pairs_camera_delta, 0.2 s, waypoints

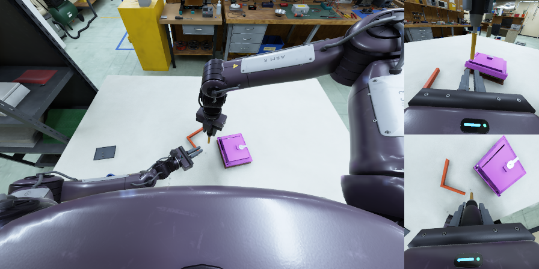R 34 -14 605, -1 51 86, 89 39 -22, 34. L -15 79 698, 80 -38 46, 57 71 -41, 10. Base. Head 0 60. Camera 756, 0 -50 -87

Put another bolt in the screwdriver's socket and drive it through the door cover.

R: position x=+29 y=-3 z=+2 rotation rx=+0.2 ry=+0.2 rz=+0.4 grip=-34 | L: rotation rx=+0.2 ry=+0.1 rz=-0.1 grip=+1 | base forward=+0 left=-1 turn_left=+0.0 | head pan=+0.0 tilt=+0.1
